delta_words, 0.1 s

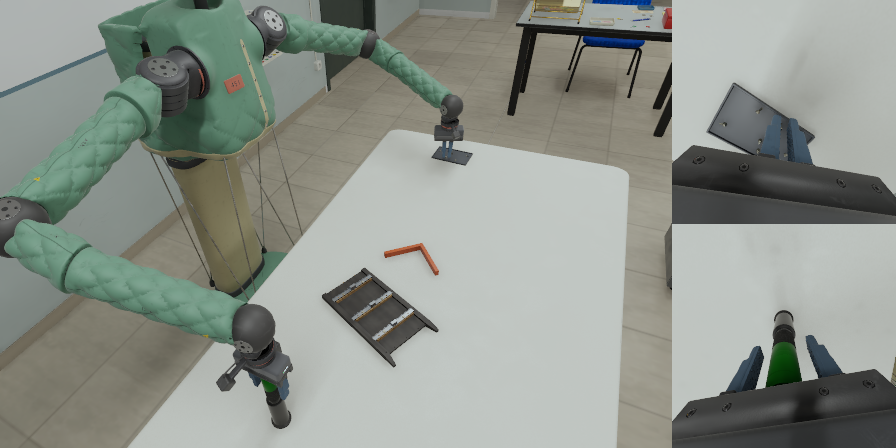R -207 861 486, 0 100 0, -89 0 46, 60. L 381 975 1549, 0 100 0, -99 0 13, 11. Camera 1011, -5 65 76, 100 8 0

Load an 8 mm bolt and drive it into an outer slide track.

R left 1 tipaway 0 close 40 L right 0
